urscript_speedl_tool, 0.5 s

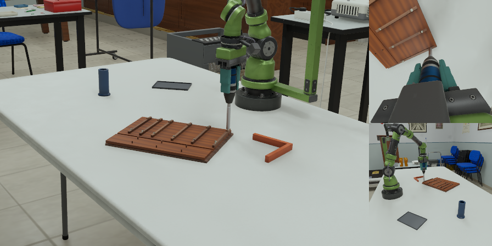R 143 438 1572, 0 100 0, 60 0 80, 38. Camera 598, 1 33 94, 100 -2 0

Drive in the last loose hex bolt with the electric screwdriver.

speedl(in_tool([-0.023, -0.101, -0.032, 0.01, -0.01, 0.05]), a=5)
rq_move(254)
